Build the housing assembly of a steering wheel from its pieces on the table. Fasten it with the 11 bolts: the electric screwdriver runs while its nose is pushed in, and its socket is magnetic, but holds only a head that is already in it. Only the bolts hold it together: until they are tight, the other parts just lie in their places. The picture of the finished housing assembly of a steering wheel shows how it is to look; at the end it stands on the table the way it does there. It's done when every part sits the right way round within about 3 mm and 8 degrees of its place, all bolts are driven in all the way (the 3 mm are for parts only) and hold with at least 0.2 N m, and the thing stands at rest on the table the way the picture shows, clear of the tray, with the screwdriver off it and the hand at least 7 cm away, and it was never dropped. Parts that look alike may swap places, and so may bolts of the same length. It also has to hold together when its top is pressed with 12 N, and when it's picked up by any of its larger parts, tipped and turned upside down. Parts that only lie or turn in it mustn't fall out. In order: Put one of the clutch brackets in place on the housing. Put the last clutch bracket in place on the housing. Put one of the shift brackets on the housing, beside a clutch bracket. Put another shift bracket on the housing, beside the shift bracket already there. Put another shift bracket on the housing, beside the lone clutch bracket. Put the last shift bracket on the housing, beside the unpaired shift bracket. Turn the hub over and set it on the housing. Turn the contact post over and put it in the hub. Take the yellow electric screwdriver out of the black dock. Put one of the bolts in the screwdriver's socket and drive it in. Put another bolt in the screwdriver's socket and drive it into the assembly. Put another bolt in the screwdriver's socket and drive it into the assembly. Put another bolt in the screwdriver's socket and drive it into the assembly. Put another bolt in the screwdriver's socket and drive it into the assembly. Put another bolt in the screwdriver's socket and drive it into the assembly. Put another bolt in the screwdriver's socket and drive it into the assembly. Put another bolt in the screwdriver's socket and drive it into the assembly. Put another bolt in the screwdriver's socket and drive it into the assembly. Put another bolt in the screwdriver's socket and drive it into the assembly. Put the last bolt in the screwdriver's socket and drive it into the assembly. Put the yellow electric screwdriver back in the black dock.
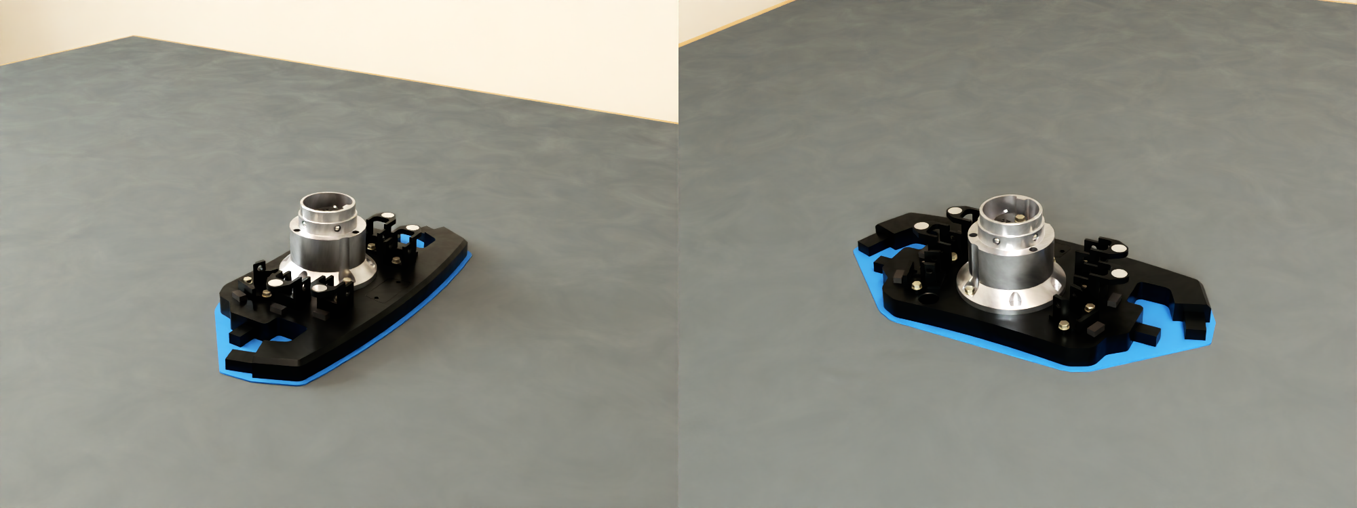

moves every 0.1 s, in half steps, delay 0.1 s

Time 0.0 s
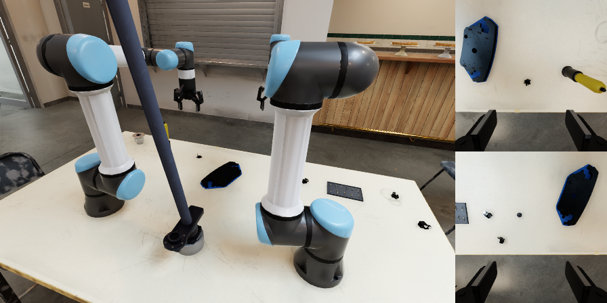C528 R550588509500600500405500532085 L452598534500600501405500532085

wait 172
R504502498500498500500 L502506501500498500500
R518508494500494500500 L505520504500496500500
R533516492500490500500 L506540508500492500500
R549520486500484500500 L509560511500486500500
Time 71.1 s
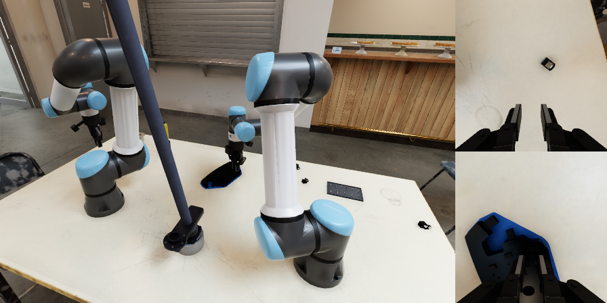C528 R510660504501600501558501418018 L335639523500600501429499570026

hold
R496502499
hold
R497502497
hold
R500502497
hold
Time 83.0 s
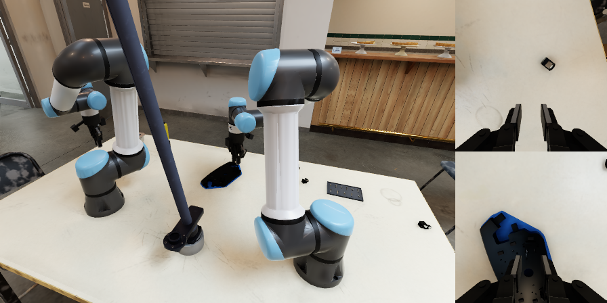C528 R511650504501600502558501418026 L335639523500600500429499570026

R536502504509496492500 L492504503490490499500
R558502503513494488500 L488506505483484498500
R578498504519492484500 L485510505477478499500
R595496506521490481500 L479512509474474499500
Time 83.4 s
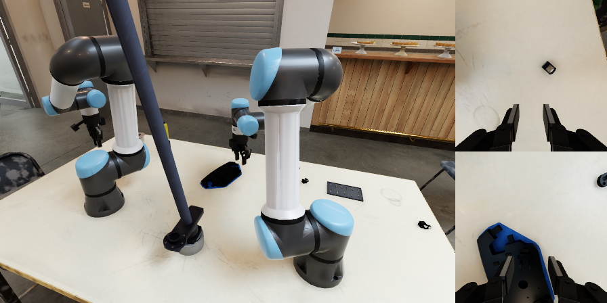C528 R518650505506600508560503420046 L334640524500600493423505564032

R607496508525488477500 L477514512472470502500
R607494508527488475500 L477512512470470504500
R608492509525490474500 L475512510469470505500
R610494510525490474500 L477514509468472507500
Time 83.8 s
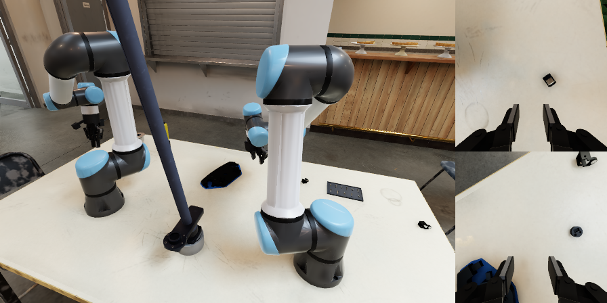C528 R543649506521593529568507427046 L328643526504595470410516541032

R608496509524490473500 L477514509467472508500
R608500509525490471500 L479514509468472509500
R610504513525490471500 L479516506468474512500
R608512516523492470500 L479518506467474514500
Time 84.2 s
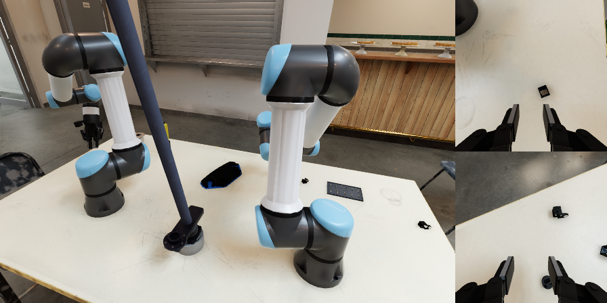C528 R567648509535581547575506435046 L323646528507586449403517516032

R596518517522492471500 L480520504467476514500
R576526516518494476500 L483522501467476514500
R549528513514496483500 L487522500468478515500
R526528512 L493522496474484515500
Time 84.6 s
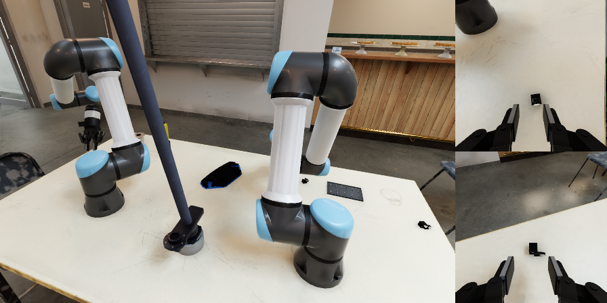C528 R584651511544568559579501439046 L320650528509574433400509497032

R511520509 L497518495484490510500
R503510505 L500516494492494503500
L501516493
L500510494
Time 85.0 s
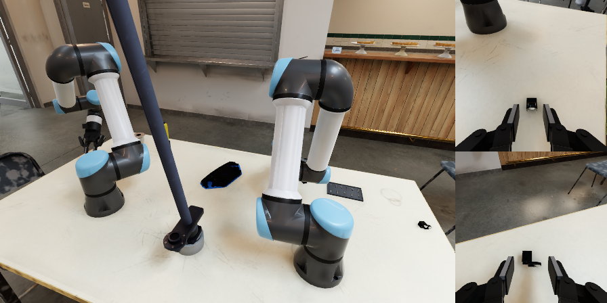C528 R588656513546565561580501440046 L319655527510564424401500487032

hold
L500500500
hold
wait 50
L501504498
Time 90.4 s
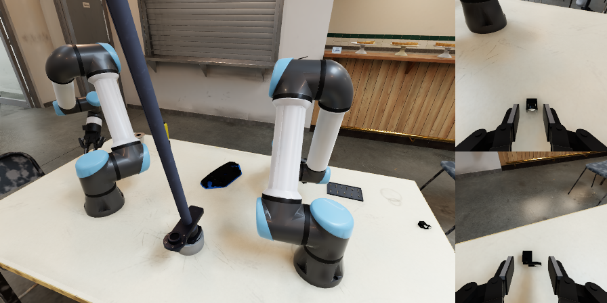C528 R588656513546564561580501440046 L319656527510564424401500487032

L501510496
L501520493
L500532487502502501500
L500534487
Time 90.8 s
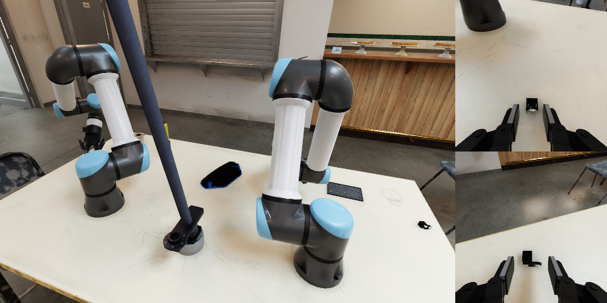C528 R588656513546564561580501440046 L319660525510565424401500487032

L500526487
L499514492
L501510496
L500504497
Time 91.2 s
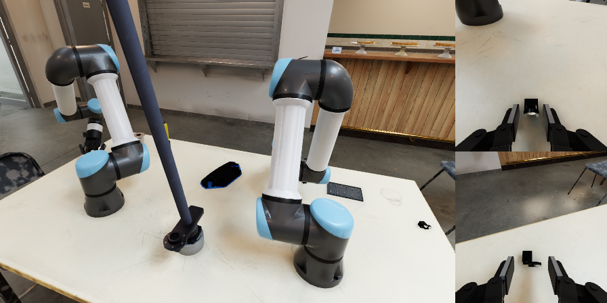C528 R588656513546564561580501440046 L319664523510565424401500487032

L500502497
hold
hold
L500500500500500500468
hold
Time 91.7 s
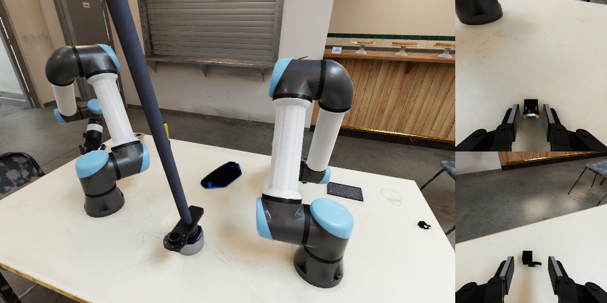C528 R588656513546564561580501440046 L319665523510565424401500487032

hold
hold
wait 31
L500498500
L502486501
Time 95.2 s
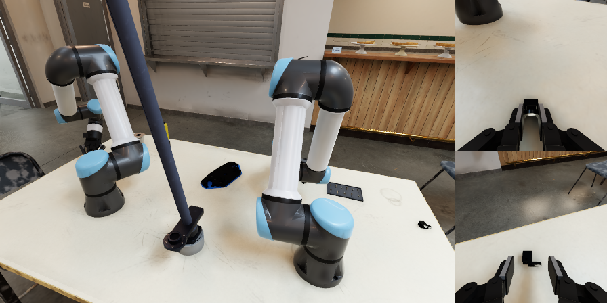C528 R588656513546564561580501440046 L319664523510565424401500487018

L503470500
L513458498504500498500
L530454496508500494500
L557458489515502489500
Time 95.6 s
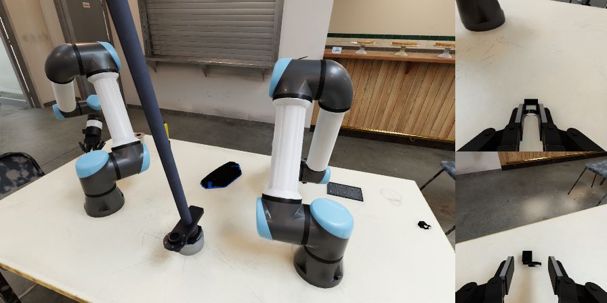C528 R588656513546564561580501440046 L321658523510567426401501488018

L582468481522504484500
L596474477526504483500
L601480478526504483500
L599484480527504484500
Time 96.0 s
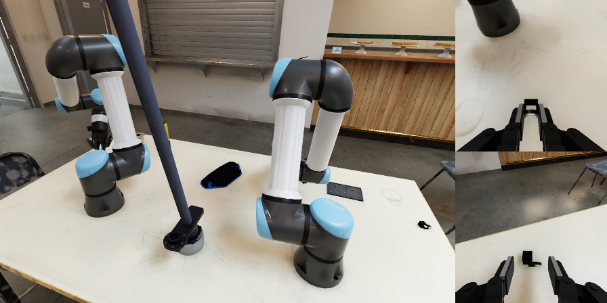C528 R588656513546564561580501440046 L339651518516576437401514492018

L601486481527504484500
L599486480527506484500
L598486479529506485500
L599488480529506485500
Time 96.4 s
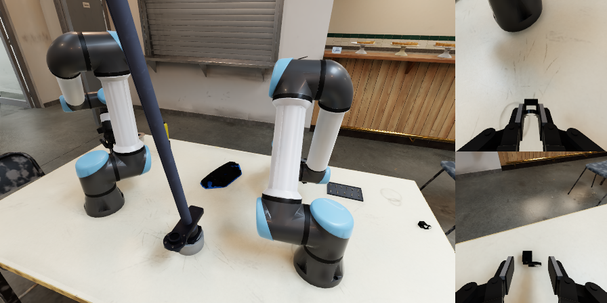C528 R588656513546564561580501440046 L364647513523586455404527502018

L598490481527506487500
L602492483529506488500
L602492483529506488500
L601490481529508488500
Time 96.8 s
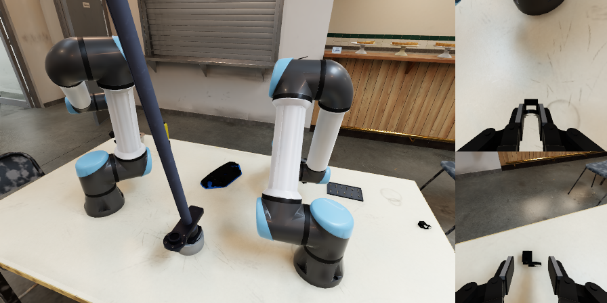C528 R588656513546564561580500440046 L386646509528592472407533514018

L599490483530508489500
L601490481530508489500
L604492481532508491500
L602496480531508492500
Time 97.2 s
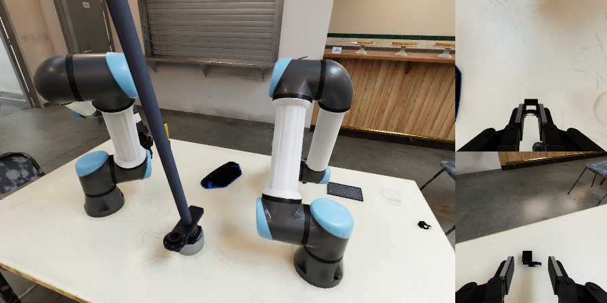C528 R588656513546564561580500440046 L406644506532594489410534526018

L602498477531508492500
L602500480529508494500
L605500480531508495500
L604500481531508495500
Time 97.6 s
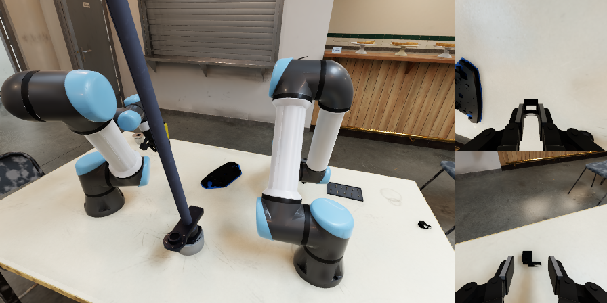C528 R588656513546564561580500440046 L431643501535593509413529541018

L604502481534508495500
L602504480532508496500
L602504477532506496500
L601504478531506498500
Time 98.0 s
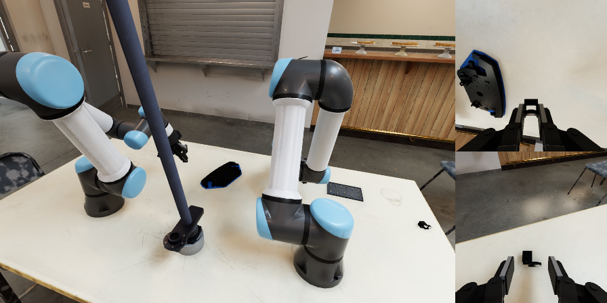C528 R588656513546564561580500440046 L453644496537588529416519551018

L601506478531508498500
L602512480533508499500
L597518483531506501500
L576526489524504500500
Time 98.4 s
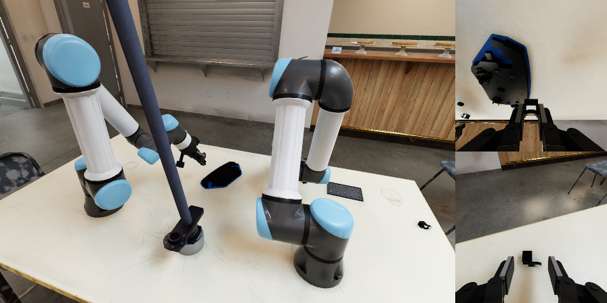C528 R588656513546565561580500440046 L475646492538580546419505558018

L552532495517504499500
L528530498
L510524501503500500500
L502516501
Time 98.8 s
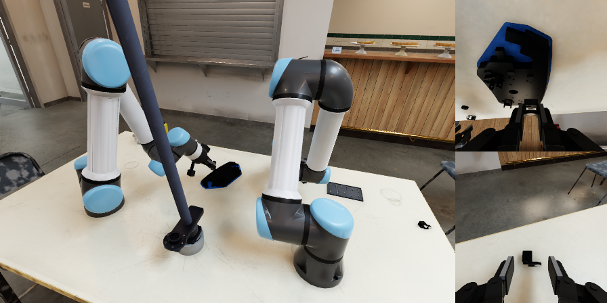C528 R588656513546564561580501440046 L482651491539576551420501560018

hold
hold
L502500501
hold
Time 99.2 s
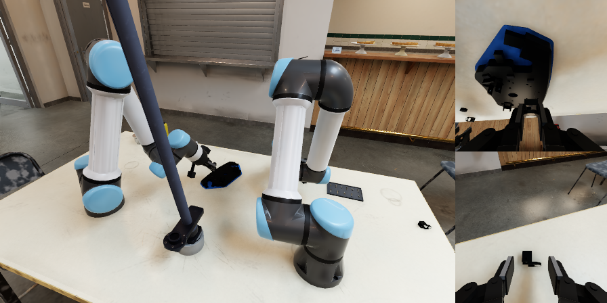C528 R588656513546564561580501440046 L482652491539576552420501560018

L500500500
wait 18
L502510501502502501500
L504522501
L504528501
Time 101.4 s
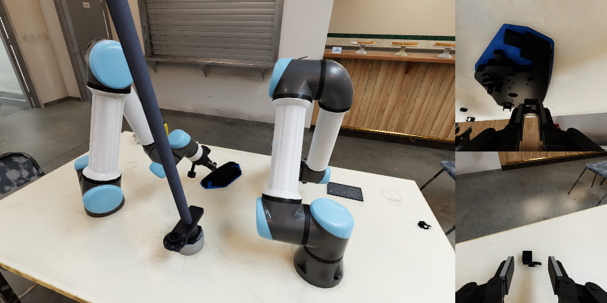C528 R588656513546564561580501440046 L482654491539576552420500560018

L503530500
L502524501
L502514501
L500508500
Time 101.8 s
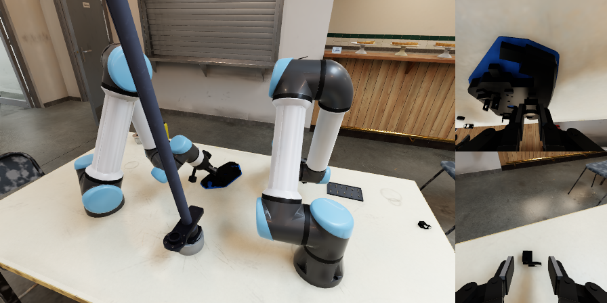C528 R588656513546564561580501440046 L483659491539576552420500560018

hold
hold
L502504501
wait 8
L502500501
L502500501500500500515
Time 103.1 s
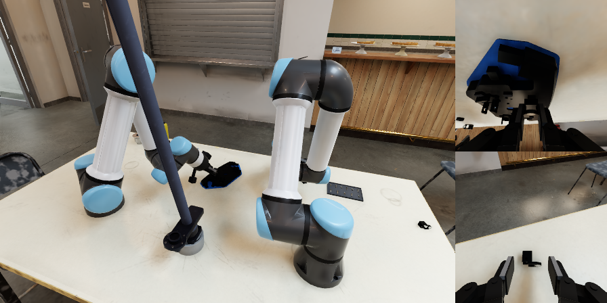C528 R588656513546564561580501440046 L483660491539576552420500560018

L502500501500500500508
hold
hold
hold
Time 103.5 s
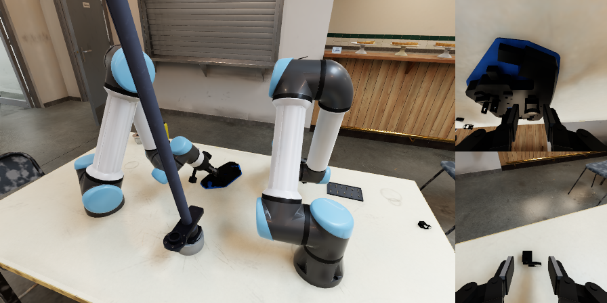C528 R588656513546564561580501440046 L483660491539576552420500560033

hold
hold
hold
L500496500
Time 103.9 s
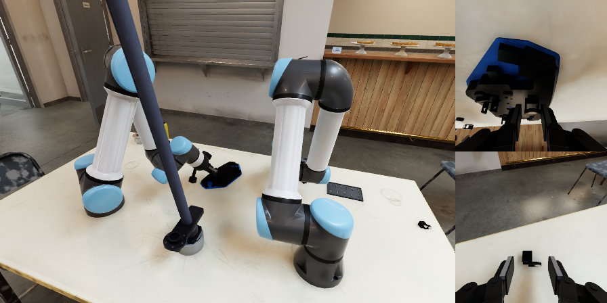C528 R588656513546564561580501440046 L483660491539576552420500560026

L500490500
L498480499
L495464493
L492456491
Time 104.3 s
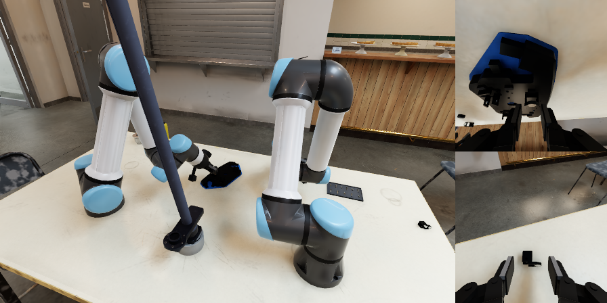C528 R588656513546564561580501440046 L482655491539576552420500560026

L494464492
L498478496
hold
L500498500
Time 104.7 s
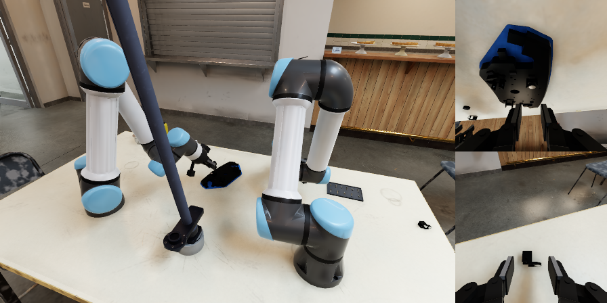C528 R588656513546564561580501440046 L482650490539576552420500560026

hold
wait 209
R502502501
R503510503500502500500
R505520504
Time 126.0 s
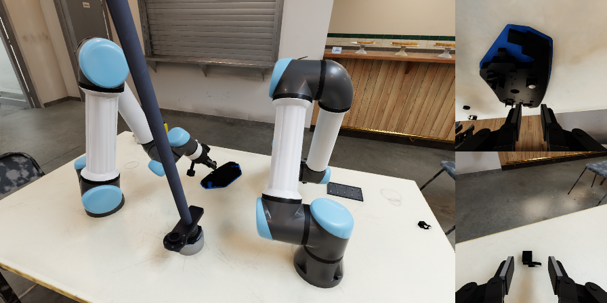C528 R588656513546564561580501440046 L482650490539576552420500560026

R508530509501502498500
R511534512
R509532511
R506524508
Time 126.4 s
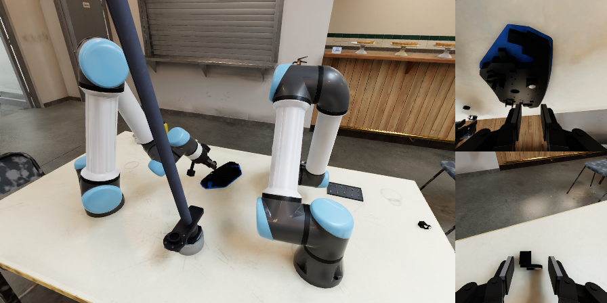C528 R590663516547564561579500439046 L482650490539576552420500560026

R505516504
R502508501
R499504502
hold
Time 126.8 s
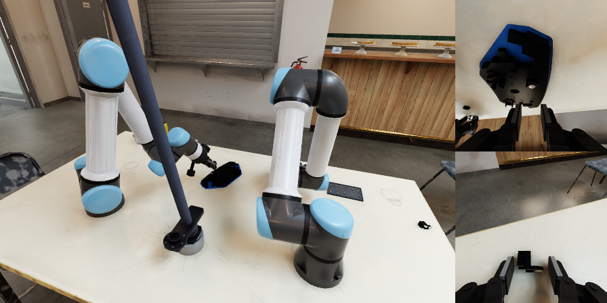C528 R591666516547564561579500439046 L482650490539576552420500560026

R500502500
R500502500500500500488
hold
hold
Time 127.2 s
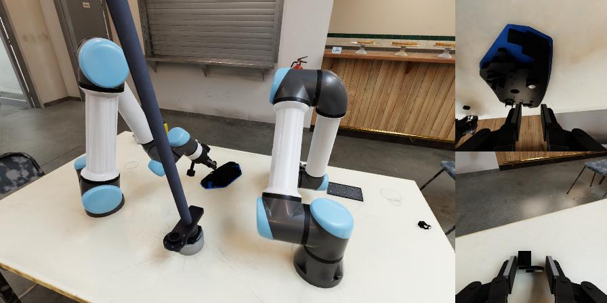C528 R591665516548563561579500438034 L482650490539576552420500560026

hold
R502504501499500502466
hold
hold
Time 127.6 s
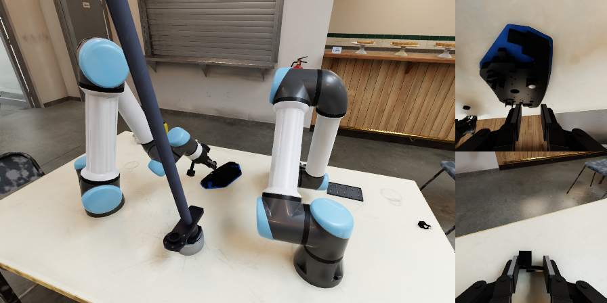C528 R591665516547564561579500438032 L482650490539576552420500560026

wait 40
R500494503 L490494505499500502500
R499478502 L478488513497500503500
R491460498500502506500 L465478522493500505500
R480450493504504514500 L453470530489500506500
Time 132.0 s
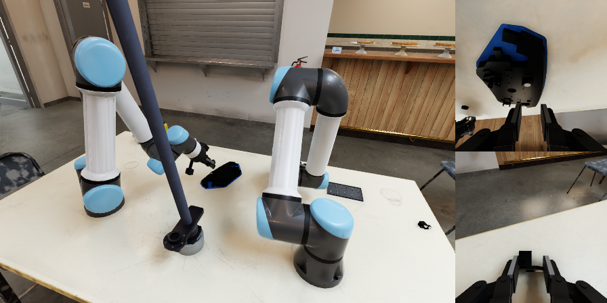C528 R590662516547564561579501438032 L478648491538578551420499560026

R458450485506508526500 L438462539488500508500
R435458478509512539500 L427456545485500511500
R422464475509516548500 L420450550484500513500
R416474475507518551500 L420448550485500514500
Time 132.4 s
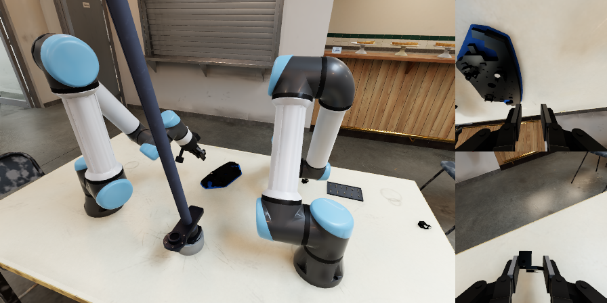C528 R581653513539569562573518434032 L466641499534583544421500561026

R416478475505518549500 L422448551485498514500
R413480472502518549500 L420446553485498514500
R414484474501520548500 L420448550484500513500
R410484473499520550500 L417446553484500513500
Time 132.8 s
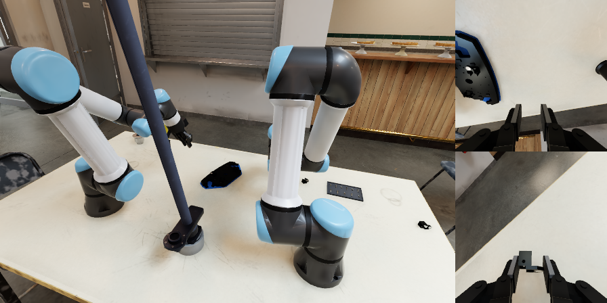C528 R563648508521577561551544427032 L449630511526590534420500561026

R410488470497520550500 L415448553485498514500
R413490470495522549500 L416450552485498514500
R411492471492522549500 L417450550484500513500
R410492475491520547500 L420450550484500513500
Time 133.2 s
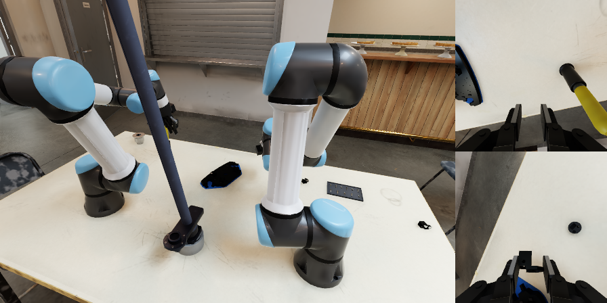C528 R541645500500582558515557419032 L428617523517596523420500561026

R412492477489520546500 L423450552485500514500
R412494474486522546500 L422452554484500515500
R412498474485522545500 L422452554484498515500
R413500475483522544500 L424454551484500513500
